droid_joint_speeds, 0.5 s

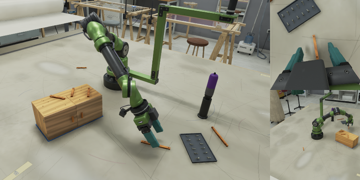R joints -6 52 49 95 -20 37 -70, 323 409 810, -15 53 -83, 96 27 0, 74. Camera 879 607 1348, -75 -42 -51, -52 85 6

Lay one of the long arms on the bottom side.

[0.00, 0.06, -0.01, 0.01, 0.01, -0.07, -0.01, 0.32]
